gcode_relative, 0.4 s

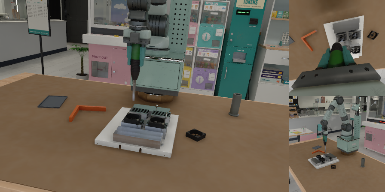R 337 -48 251, 0 0 -100, 1 100 0, 37. Camera 1210 152 428, -93 -17 -33, -20 98 7

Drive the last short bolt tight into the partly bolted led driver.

G91 G1 X-0.2 Y-0.6 Z-13.3 A0.0 B0.0 C0.0 S0.3
